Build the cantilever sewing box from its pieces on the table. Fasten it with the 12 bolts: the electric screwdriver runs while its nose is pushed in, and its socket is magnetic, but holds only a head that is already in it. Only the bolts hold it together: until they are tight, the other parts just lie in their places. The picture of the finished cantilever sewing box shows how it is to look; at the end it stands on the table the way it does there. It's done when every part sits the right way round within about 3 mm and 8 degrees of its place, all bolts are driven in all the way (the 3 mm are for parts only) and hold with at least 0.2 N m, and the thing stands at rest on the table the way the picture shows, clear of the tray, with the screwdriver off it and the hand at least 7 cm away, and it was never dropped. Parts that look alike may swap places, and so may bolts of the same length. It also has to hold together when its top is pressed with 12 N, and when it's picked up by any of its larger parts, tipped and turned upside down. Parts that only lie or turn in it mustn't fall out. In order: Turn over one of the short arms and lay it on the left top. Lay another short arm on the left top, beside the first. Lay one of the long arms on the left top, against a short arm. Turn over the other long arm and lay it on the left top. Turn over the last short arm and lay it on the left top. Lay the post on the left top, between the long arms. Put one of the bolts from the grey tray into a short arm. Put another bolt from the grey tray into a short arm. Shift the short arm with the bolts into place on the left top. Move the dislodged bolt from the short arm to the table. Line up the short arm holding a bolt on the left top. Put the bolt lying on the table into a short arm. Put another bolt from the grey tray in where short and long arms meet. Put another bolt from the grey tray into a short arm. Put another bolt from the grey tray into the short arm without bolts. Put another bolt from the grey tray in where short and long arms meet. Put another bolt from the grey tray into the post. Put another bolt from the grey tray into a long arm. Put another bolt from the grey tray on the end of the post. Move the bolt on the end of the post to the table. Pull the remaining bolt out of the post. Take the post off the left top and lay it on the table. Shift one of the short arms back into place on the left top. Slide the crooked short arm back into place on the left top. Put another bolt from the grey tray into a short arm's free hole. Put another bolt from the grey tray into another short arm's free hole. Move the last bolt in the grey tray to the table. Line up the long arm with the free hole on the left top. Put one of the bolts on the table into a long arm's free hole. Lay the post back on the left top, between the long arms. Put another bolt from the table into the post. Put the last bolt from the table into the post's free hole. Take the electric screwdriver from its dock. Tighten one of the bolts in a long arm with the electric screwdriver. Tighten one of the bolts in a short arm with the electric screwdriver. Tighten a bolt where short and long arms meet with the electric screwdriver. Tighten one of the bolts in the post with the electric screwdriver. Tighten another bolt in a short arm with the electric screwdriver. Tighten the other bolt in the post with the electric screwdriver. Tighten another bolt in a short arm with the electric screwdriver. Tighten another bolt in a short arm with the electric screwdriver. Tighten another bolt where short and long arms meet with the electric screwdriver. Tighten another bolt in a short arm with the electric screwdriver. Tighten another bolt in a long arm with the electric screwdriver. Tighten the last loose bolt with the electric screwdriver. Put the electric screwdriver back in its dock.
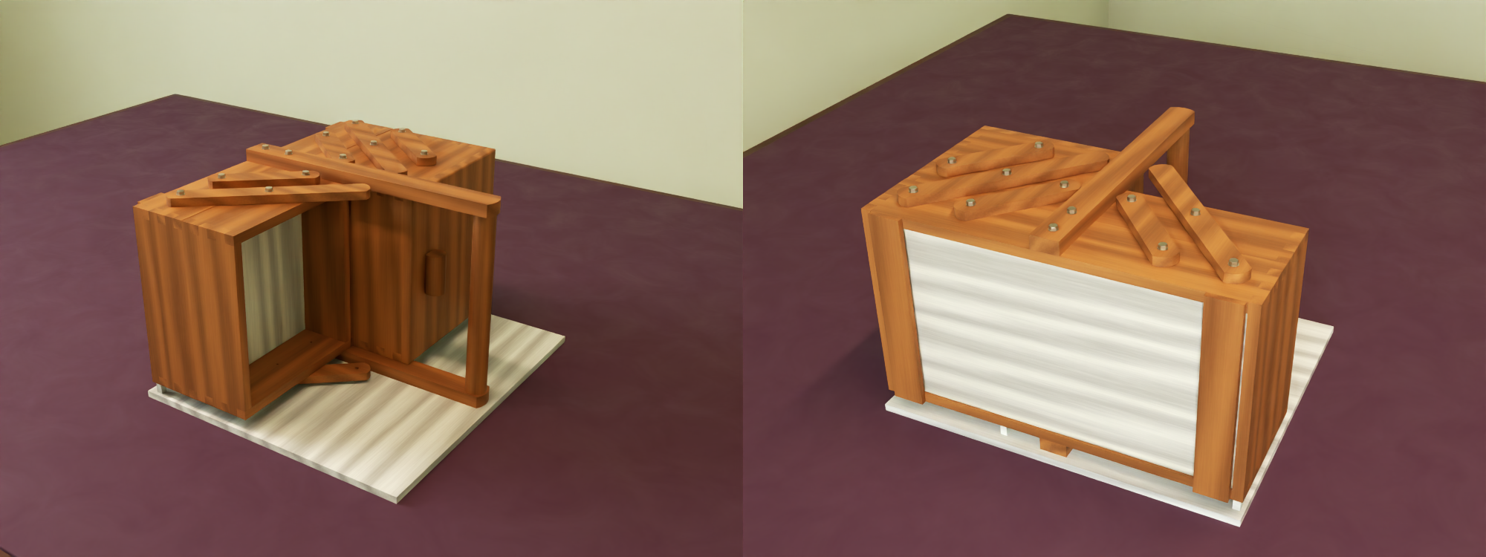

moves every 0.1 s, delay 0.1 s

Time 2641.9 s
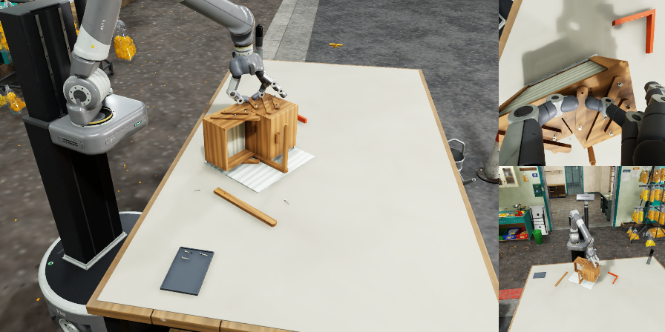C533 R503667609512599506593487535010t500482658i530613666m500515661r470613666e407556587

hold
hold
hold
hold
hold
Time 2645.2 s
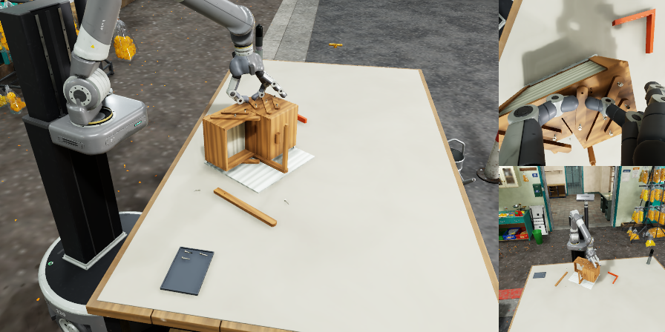C533 R503667609512599506593487535010t500482658i530613666m500515661r470613666e407556587

hold
hold
hold
hold
hold
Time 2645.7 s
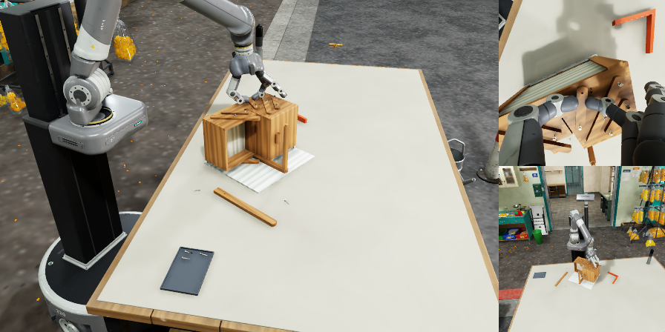C533 R503667609512599506593487535010t500482658i530613666m500515661r470613666e407556587

hold
hold
hold
hold
hold
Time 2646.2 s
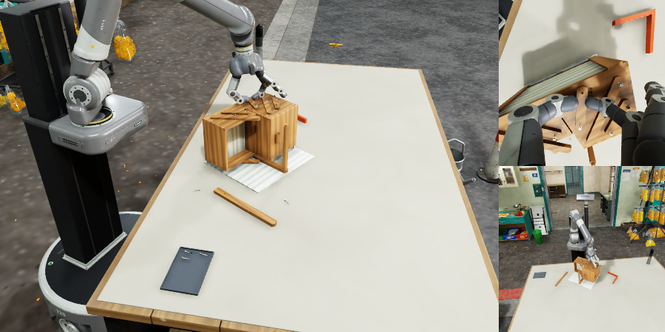C533 R503667609512599506593487535010t500482658i530613666m500515661r470613666e407556587

hold
hold
hold
hold
hold
hold
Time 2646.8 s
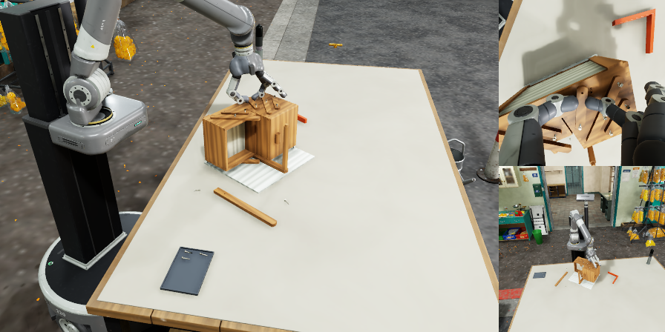C533 R503667609512599506593487535010t500482658i530613666m500515661r470613666e407556587

hold
hold
hold
hold
hold
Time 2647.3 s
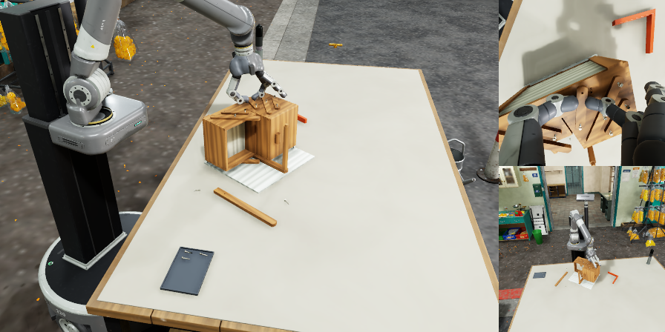C533 R503667609512599506593487535010t500482658i530613666m500515661r470613666e407556587

hold
hold
hold
hold
hold
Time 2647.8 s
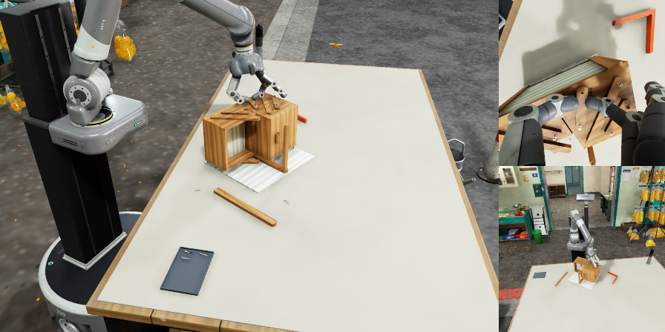C533 R503667609512599506593487535010t500482658i530613666m500515661r470613666e407556587

hold
hold
hold
hold
hold
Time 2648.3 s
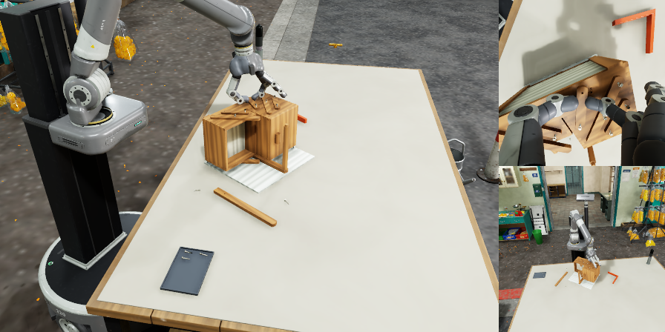C533 R503667609512599506593487535010t500482658i530613666m500515661r470613666e407556587

hold
hold
hold
hold
hold
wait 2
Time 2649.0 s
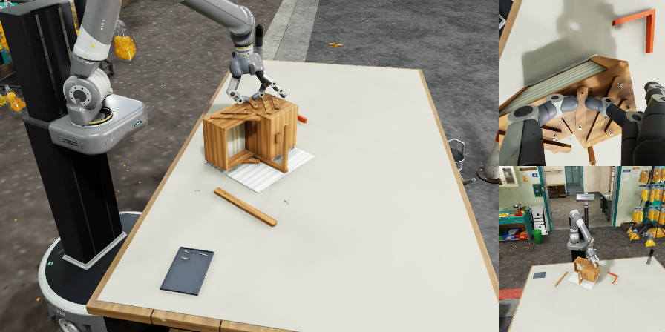C533 R503667609512599506593487535010t500482658i530613666m500515661r470613666e407556587

hold
hold
hold
hold
hold
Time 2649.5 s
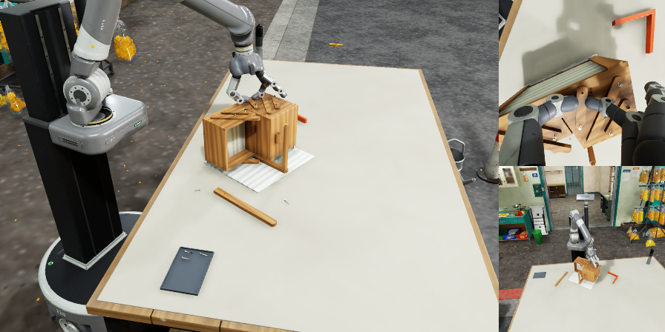C533 R503667609512599506593487535010t500482658i530613666m500515661r470613666e407556587

hold
hold
hold
R500499500
R500498500
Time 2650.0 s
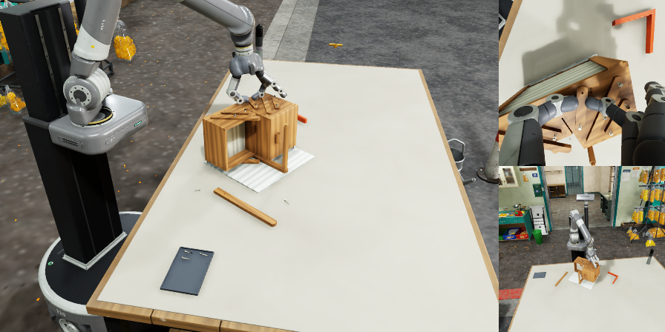C533 R503667609512599506593487535010t500482658i530613666m500515661r470613666e407556587

R500498500
R500498500
R500498500
hold
hold
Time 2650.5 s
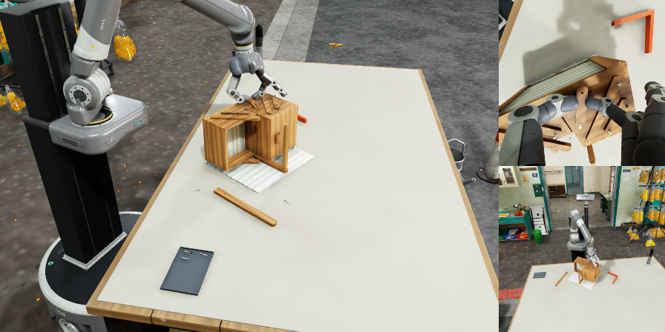C533 R503666609512599506593487535010t500482658i530613666m500515661r470613666e407556587

hold
hold
hold
hold
hold
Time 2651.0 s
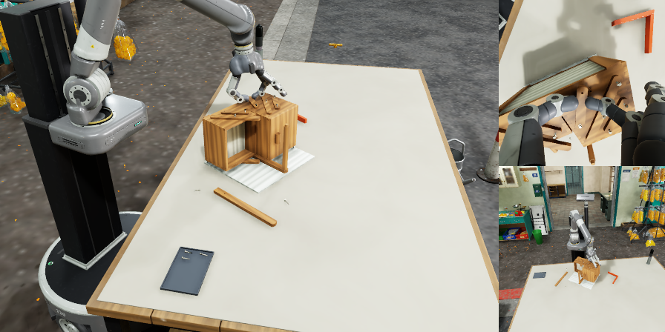C533 R503666609512599506593487535010t500482658i530613666m500515661r470613666e407556587

hold
hold
hold
hold
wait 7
R500500500500501500500
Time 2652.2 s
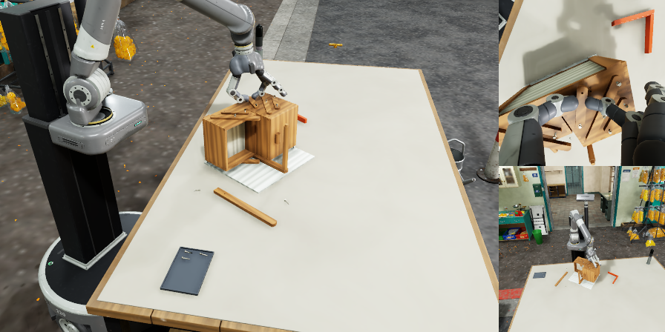C533 R503666609512599506593487535010t500482658i530613666m500515661r470613666e407556587

R501500500500502500500
R502500500500503500500
R502500501500504500500
R501500501500505500500
R502500501500506500500
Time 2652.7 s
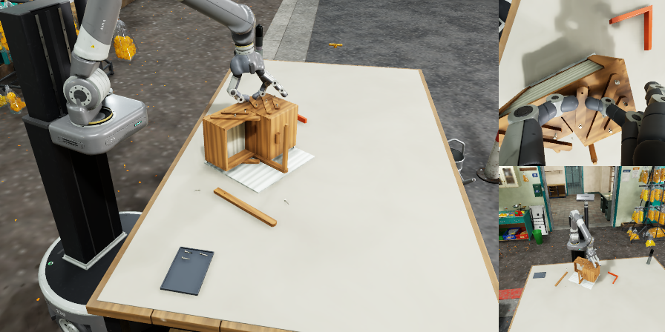C533 R504666609512599505594487531010t500482658i530613666m500515661r470613666e407556588

R502500500500506500500
R503500500500506500500
R503500501500507499500
R503500501500507500500
R502500501500506500500
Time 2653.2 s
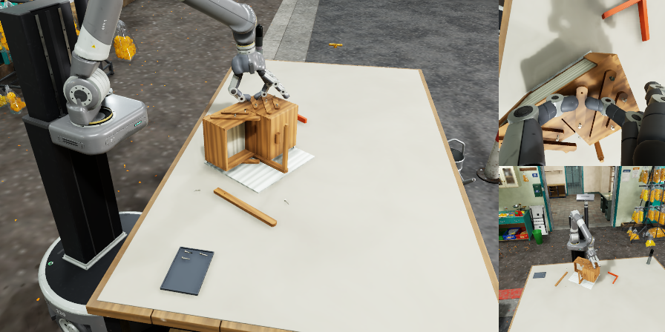C533 R505666610513599504597487519010t500482658i530613666m500515661r470613666e408557589

R503500500500505500500
R502500500500504500500
R501500500500503500500
hold
R500499500
